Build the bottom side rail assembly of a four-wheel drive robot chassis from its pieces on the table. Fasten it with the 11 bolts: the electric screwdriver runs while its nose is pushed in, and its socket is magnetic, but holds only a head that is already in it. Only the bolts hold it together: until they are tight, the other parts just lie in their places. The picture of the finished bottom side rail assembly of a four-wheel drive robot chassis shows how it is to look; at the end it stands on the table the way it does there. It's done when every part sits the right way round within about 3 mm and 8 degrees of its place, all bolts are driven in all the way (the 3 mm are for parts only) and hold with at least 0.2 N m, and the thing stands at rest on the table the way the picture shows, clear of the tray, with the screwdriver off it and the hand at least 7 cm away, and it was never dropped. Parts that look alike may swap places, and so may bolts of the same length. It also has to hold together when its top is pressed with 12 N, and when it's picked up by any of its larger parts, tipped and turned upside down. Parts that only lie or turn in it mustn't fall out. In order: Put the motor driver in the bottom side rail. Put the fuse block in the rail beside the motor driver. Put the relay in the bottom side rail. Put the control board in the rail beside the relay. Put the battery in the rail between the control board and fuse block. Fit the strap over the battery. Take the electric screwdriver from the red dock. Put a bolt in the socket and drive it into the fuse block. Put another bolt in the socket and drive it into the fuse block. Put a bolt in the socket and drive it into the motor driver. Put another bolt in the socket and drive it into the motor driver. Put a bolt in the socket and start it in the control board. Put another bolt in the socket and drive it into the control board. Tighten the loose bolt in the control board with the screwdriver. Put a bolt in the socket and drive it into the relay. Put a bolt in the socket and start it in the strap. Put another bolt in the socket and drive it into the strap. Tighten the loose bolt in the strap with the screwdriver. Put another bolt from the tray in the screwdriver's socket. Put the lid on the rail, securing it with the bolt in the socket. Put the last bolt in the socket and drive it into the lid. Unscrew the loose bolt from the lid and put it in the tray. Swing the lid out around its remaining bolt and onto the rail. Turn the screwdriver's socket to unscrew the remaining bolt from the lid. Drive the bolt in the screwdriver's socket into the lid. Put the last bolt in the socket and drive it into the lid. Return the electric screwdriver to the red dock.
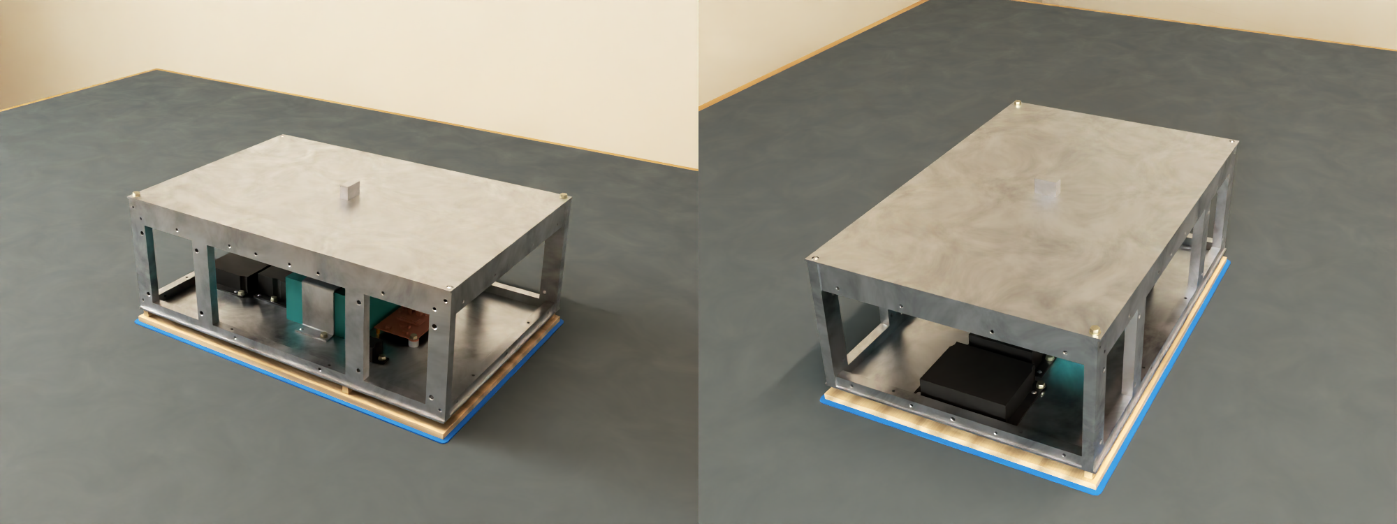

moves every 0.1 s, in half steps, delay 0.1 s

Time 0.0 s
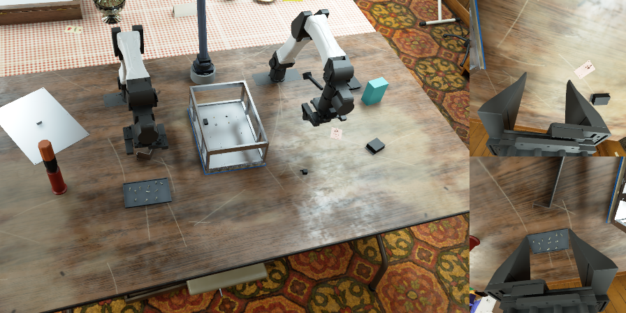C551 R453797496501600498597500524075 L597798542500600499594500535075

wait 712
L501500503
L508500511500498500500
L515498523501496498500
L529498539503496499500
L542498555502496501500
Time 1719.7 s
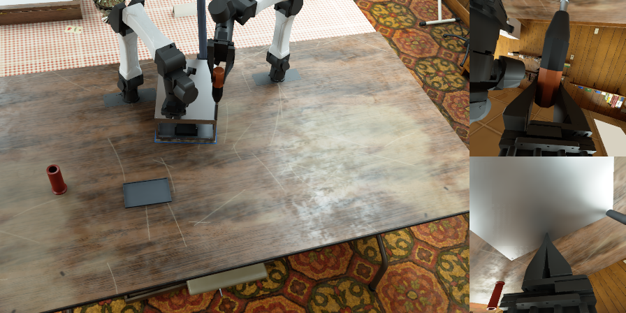C551 R481796530510599494597489478000 L510753526495531405600499494034

hold
hold
hold
hold
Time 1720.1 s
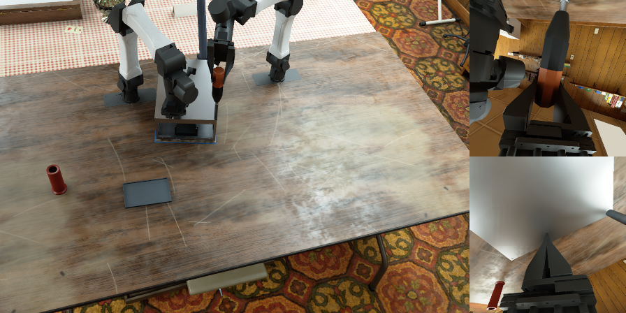C551 R481796530510599494597489478000 L510753526495531405600499494034

hold
hold
hold
hold
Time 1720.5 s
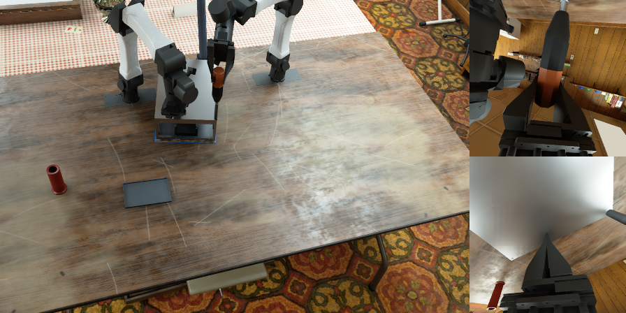C551 R481796530510599494597489478000 L510753526495531405600499494034

hold
hold
hold
hold
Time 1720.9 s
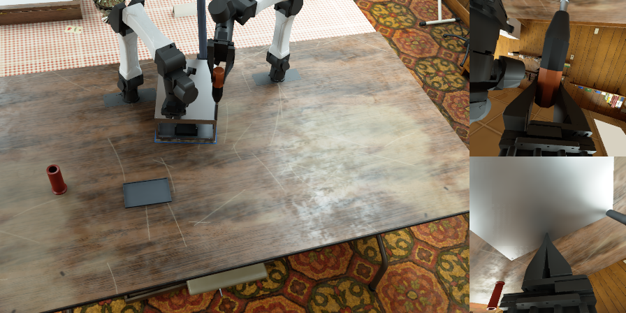C551 R481796530510599494597489478000 L510753526495531405600499494034

hold
hold
hold
hold
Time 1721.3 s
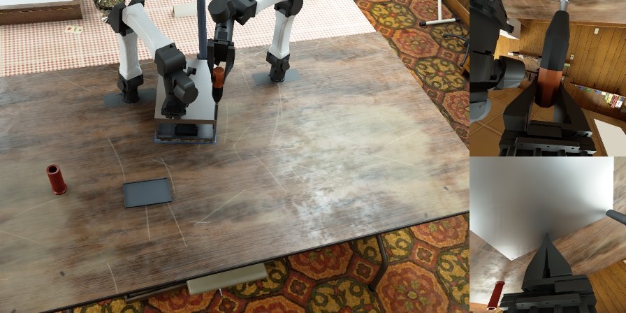C551 R481796530510599494597489478000 L510753526495531405600499494034

hold
hold
hold
hold
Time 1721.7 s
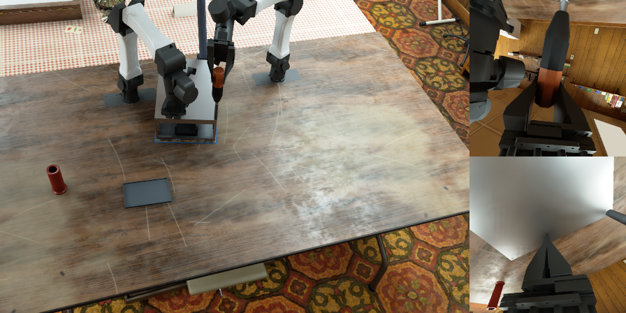C551 R481796530510599494597489478000 L510753526495531405600499494034

hold
hold
hold
hold
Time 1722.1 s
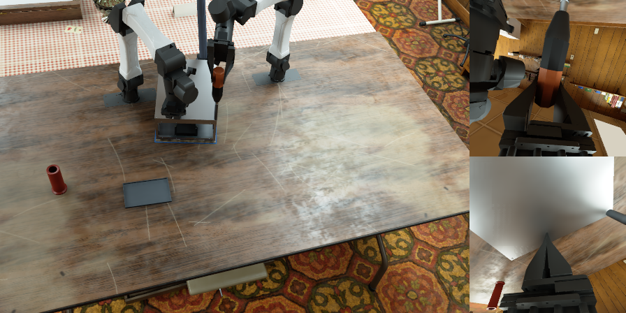C551 R481796530510599494597489478000 L510753526495531405600499494034

hold
hold
hold
hold
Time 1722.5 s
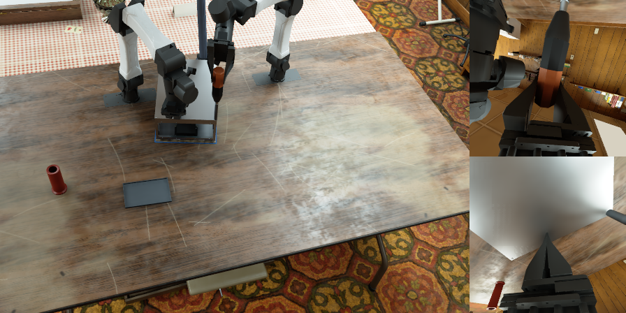C551 R481796530510599494597489478000 L510753526495531405600499494034

hold
hold
hold
hold
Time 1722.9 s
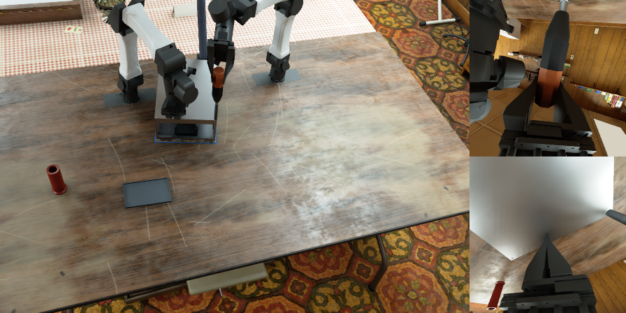C551 R481796530510599494597489478000 L510753526495531405600499494034

hold
L477322466439490568500
L476328468441490564500
L478338469444492562500
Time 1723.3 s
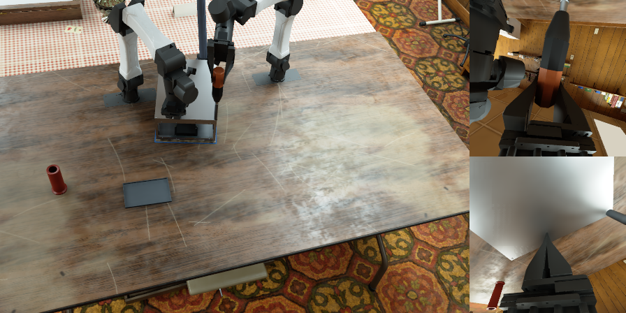C551 R481796530510599494597489478000 L510753526495531405600499494034

L478346469447492561500
L477356470450492555500
L476366472453494553500
L475374474455496549500
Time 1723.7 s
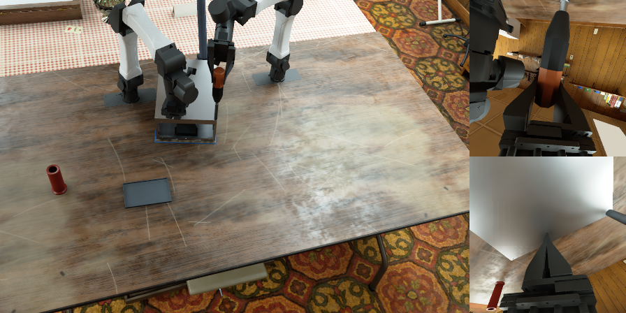C551 R481796530510599494597489478000 L511753526496531405600499495034

L474384476459496546500
L476394477463496542500
L478402478467498539500
L477412479470498537500
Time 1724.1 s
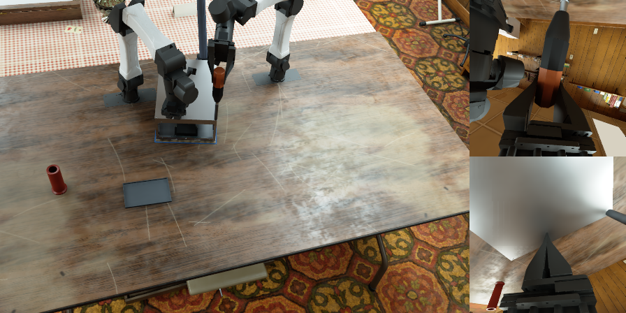C551 R481796530510599494597489478000 L511753526496531405600499495034

L478422482472500533500
L478430487476500530500
L477440488479500528500
L477448488483502525500
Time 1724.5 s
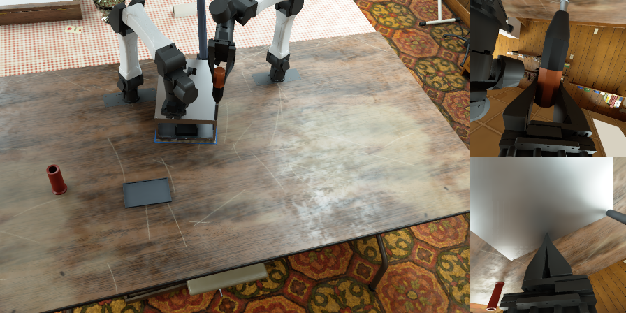C551 R481796530510599494597489478000 L511753527495531405600500495034

L479454492487502522500
L479460494488502519500
L481468497491502518500
L481474497492504516500
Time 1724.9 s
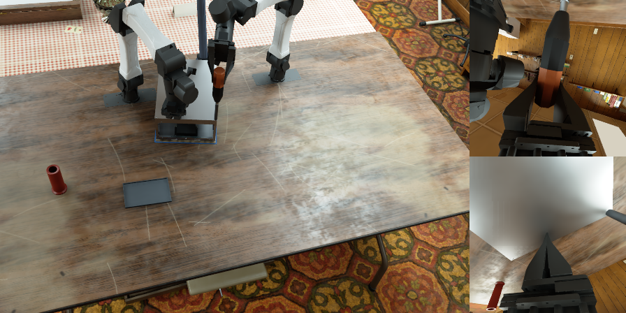C551 R481796530510599494597489478000 L511753526496531405600499495034

L483476498493504514500
L483478498
hold
hold
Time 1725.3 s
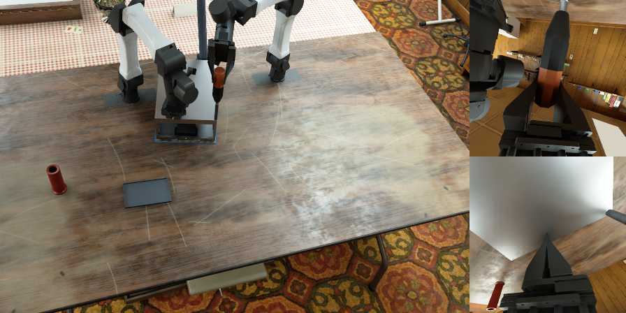C551 R481796530510599494597489478000 L511753527496531405600500495034

hold
hold
hold
hold
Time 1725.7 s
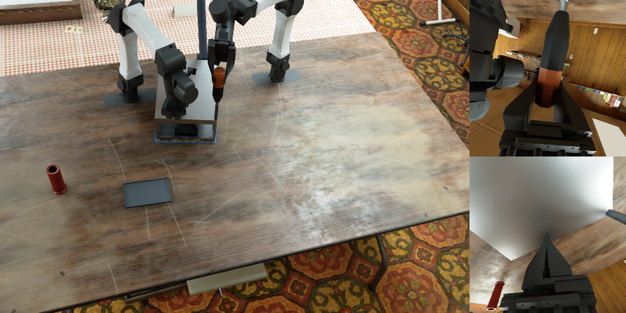C551 R481796530510599494597489478000 L511753527496531405600500495034

hold
hold
hold
hold
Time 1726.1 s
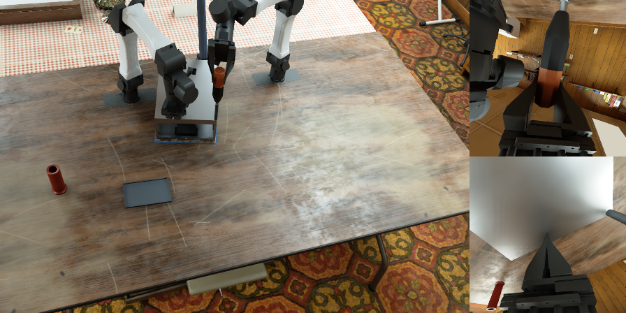C551 R481796530510599494597489478000 L511753527496531405600500495034

hold
hold
R479520487495498513500
R481520488498496513500
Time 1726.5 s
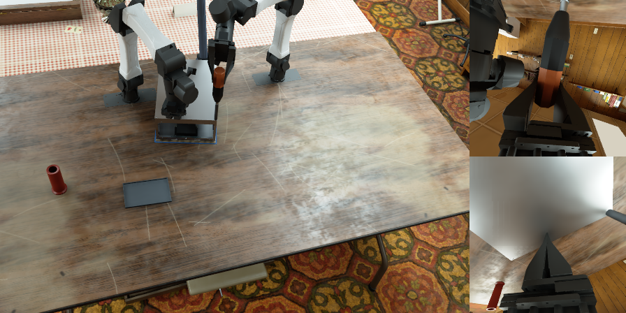C551 R481796530510599494597489478000 L511753527496531405600500495034

R483518489499496511500
R484516492497496510500
R486516493497498510500
R486514493497498510500
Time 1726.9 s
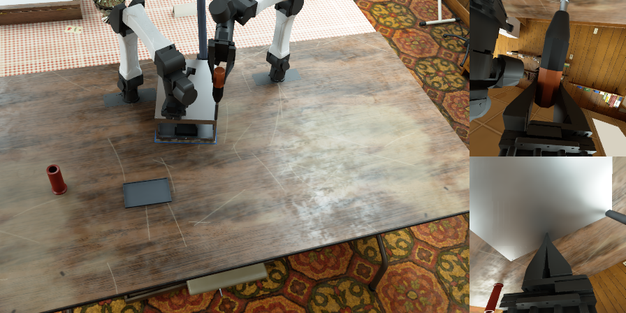C551 R481796530511599496597488478000 L511753527496531405600500495034

R487514494
R487514494497498510500
hold
hold
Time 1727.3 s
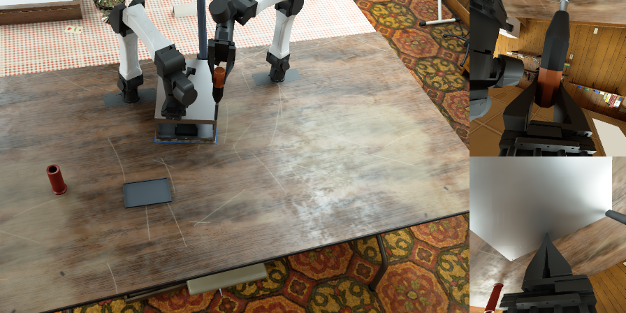C551 R481796530511599496597489478000 L511753527496531405600500495034

hold
hold
hold
hold
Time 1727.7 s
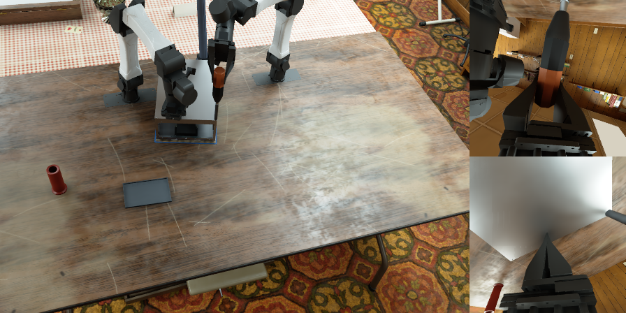C551 R481796530511599496597489478000 L511753527496531405600500495034

hold
hold
hold
hold
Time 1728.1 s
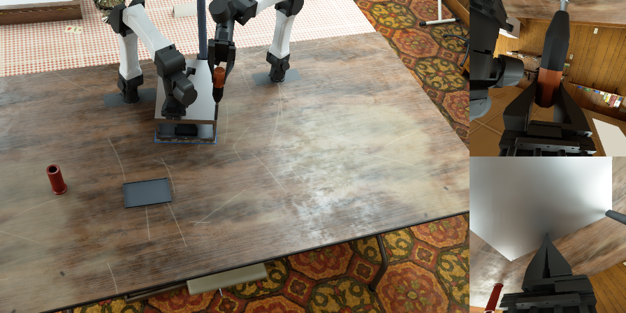C551 R481796530511599496597489478000 L511753527496531405600500495034

hold
hold
hold
hold
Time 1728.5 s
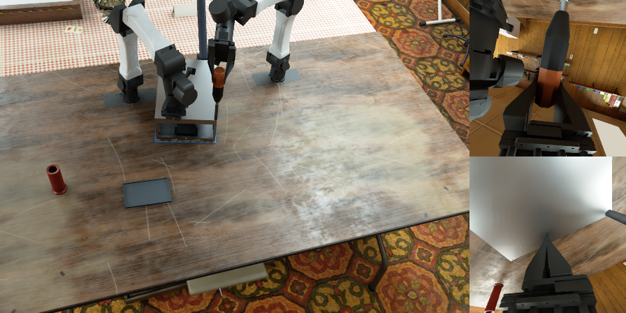C551 R481796530511599496597489478000 L511753527496531405600500495034

hold
hold
hold
hold
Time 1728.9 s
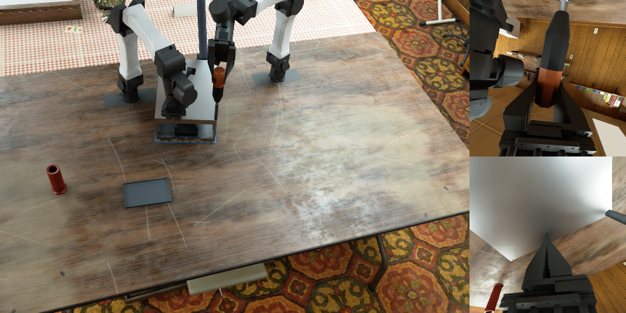C551 R481796530511599496597489478000 L511753527496531405600500495034

hold
hold
hold
hold
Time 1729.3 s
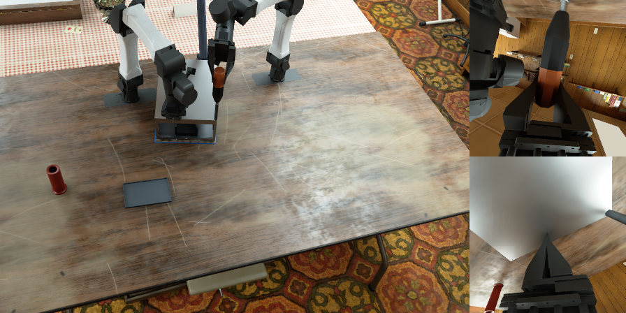C551 R481796530511599496597489478000 L511753527496531405600500495034

hold
hold
hold
hold
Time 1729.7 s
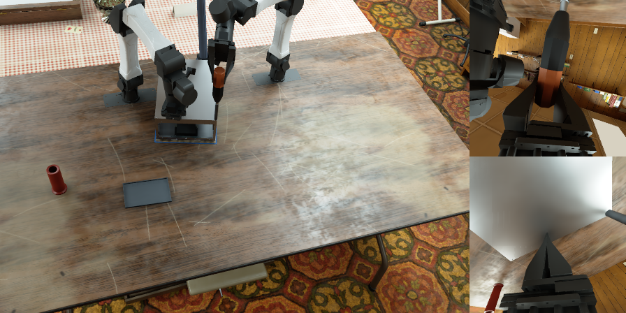C551 R481796530511599496597489478000 L511753527496531405600500495034

hold
hold
hold
hold
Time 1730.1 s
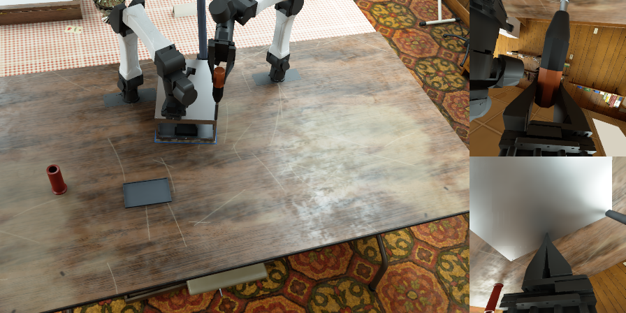C551 R481796530511599496597489478000 L511753527496531405600500495034

hold
hold
hold
hold
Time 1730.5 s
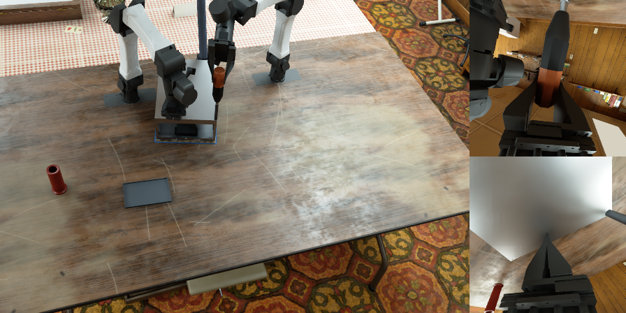C551 R481796530511599496597489478000 L511753527496531405600500495034

hold
hold
hold
hold
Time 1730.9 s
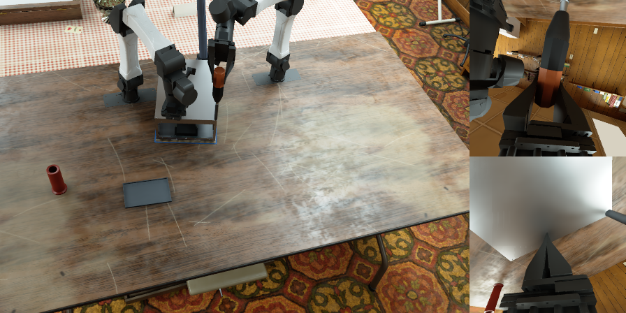C551 R481796530511599496597489478000 L511753527496531405600500495034

hold
hold
hold
hold
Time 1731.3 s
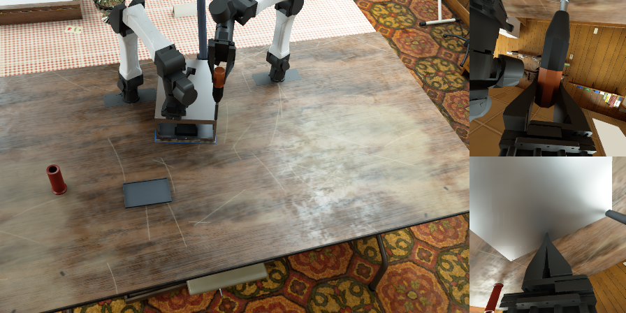C551 R481796530511599496597489478000 L511753527496531405600500495034

hold
hold
hold
hold
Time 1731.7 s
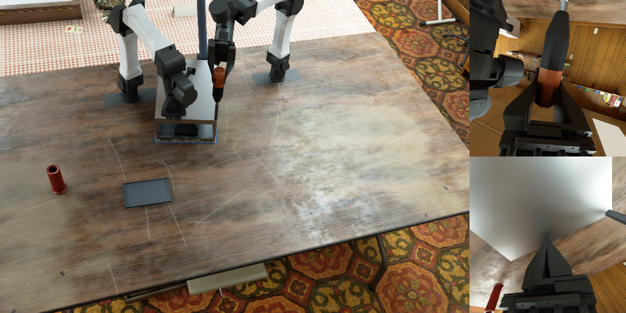C551 R481796530511599496597489478000 L511753527496531405600500495034

hold
hold
hold
hold
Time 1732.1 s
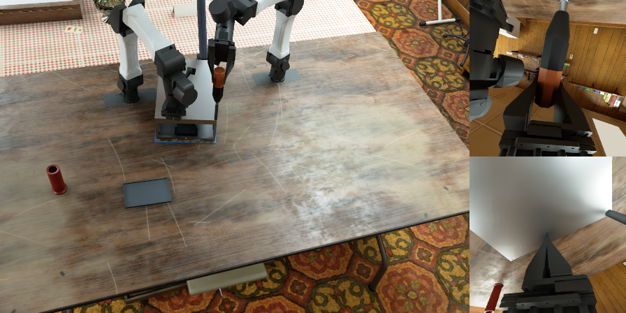C551 R481796530511599496597489478000 L511753527496531405600500495034

hold
hold
hold
hold
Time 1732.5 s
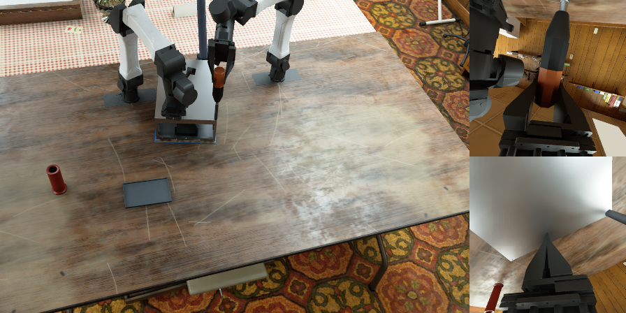C551 R481796530511599496597489478000 L511753527496531405600500495034

hold
hold
hold
hold
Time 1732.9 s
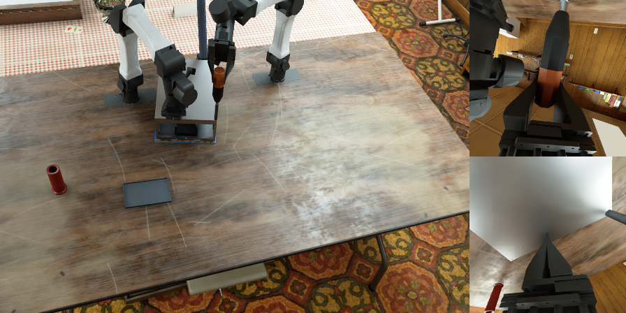C551 R481796530511599496597489478000 L511753527496531405600500495034

hold
hold
hold
hold
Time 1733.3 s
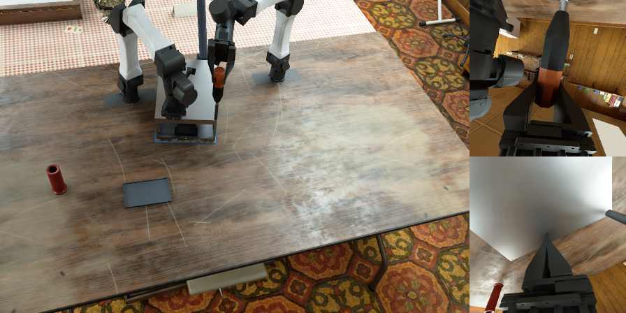C551 R481796530511599496597489478000 L511753527496531405600500495034

hold
hold
hold
hold
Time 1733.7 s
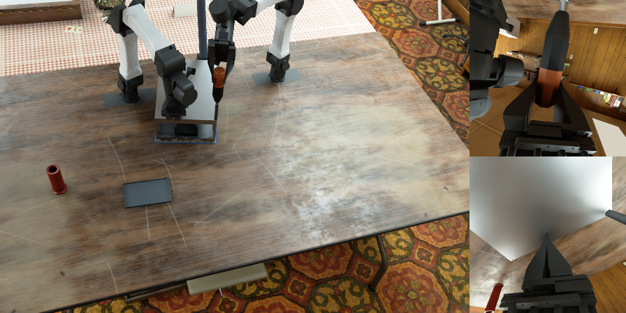C551 R481796530511599496597489478000 L511753527496531405600500495034

hold
hold
hold
hold
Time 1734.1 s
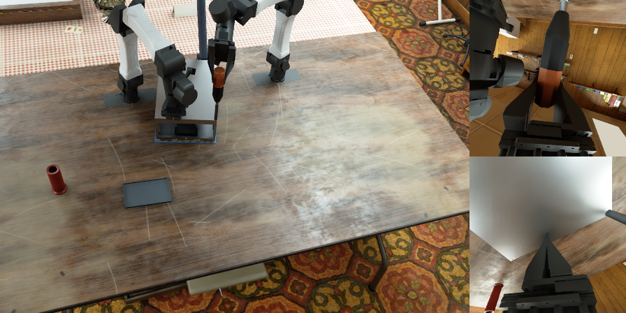C551 R481796530511599496597489478000 L511753527496531405600500495034

hold
hold
hold
hold
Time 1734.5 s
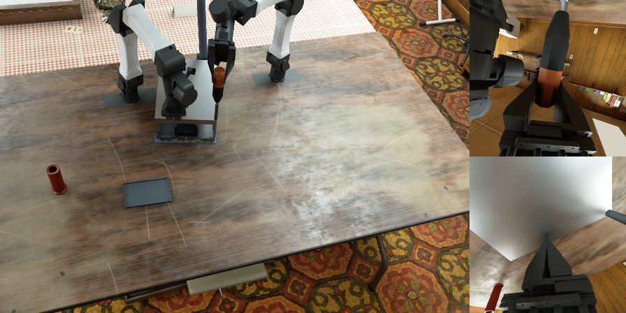C551 R481796530511599496597489478000 L511753527496531405600500495034

hold
hold
hold
hold
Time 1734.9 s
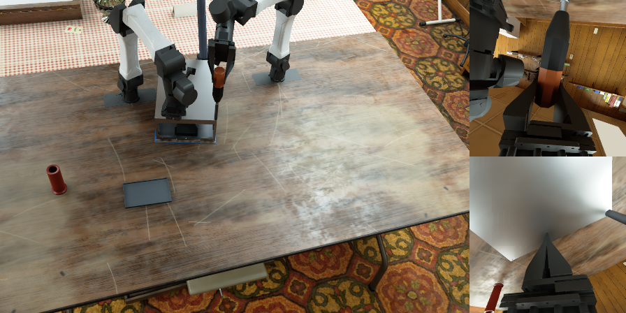C551 R481796530511599496597489478000 L511753527496531405600500495034

hold
hold
hold
hold
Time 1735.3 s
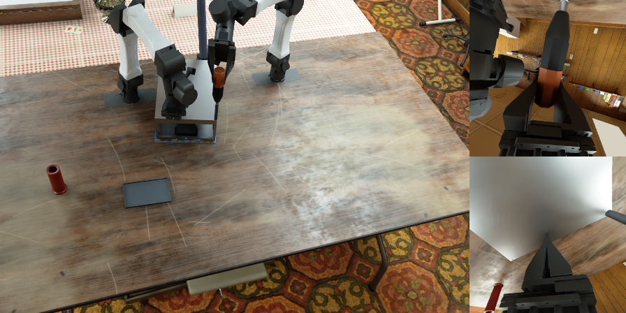C551 R481796530511599496597489478000 L511753527496531405600500495034

hold
hold
hold
hold
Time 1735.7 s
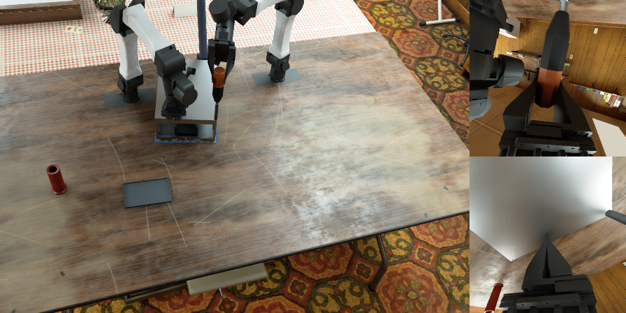C551 R481796530511599496597489478000 L511753527496531405600500495034

hold
hold
hold
hold
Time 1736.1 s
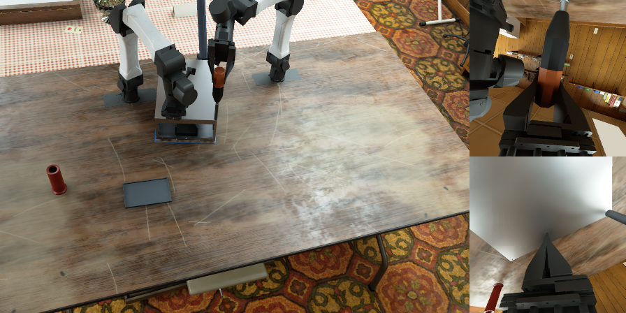C551 R481796530511599496597489478000 L511753527496531405600500495034

hold
hold
hold
hold
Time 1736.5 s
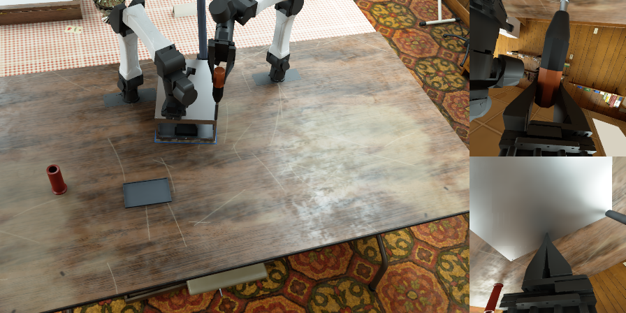C551 R481796530511599496597489478000 L511753527496531405600500495034

hold
hold
hold
hold
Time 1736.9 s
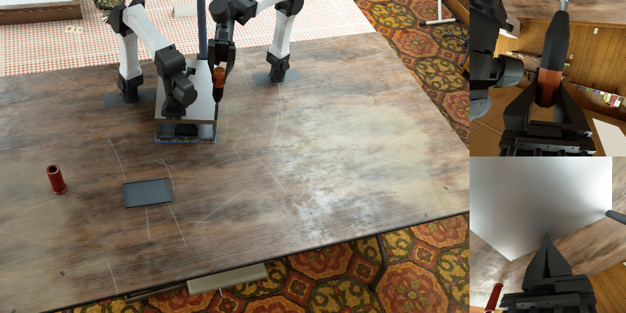C551 R481796530511599496597489478000 L511753527496531405600500495034

hold
hold
hold
hold
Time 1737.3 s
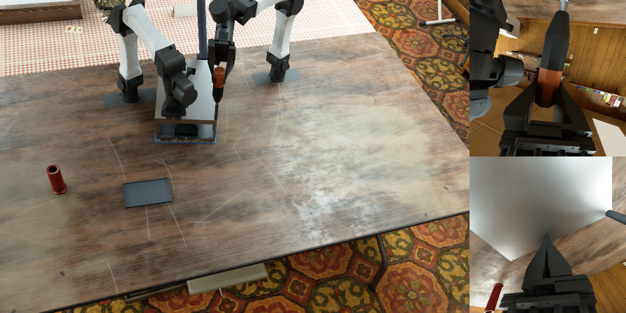C551 R481796530511599496597489478000 L511753527496531405600500495034

hold
hold
hold
hold
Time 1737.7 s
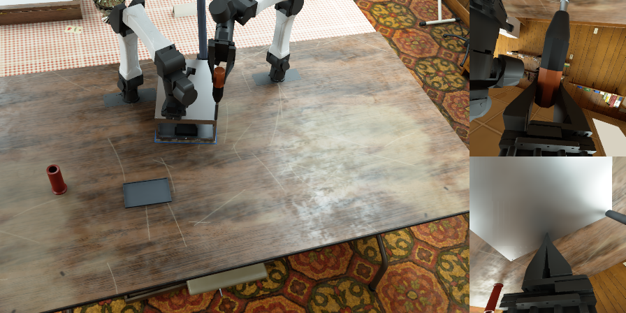C551 R481796530511599496597489478000 L511753527496531405600500495034

hold
hold
hold
hold
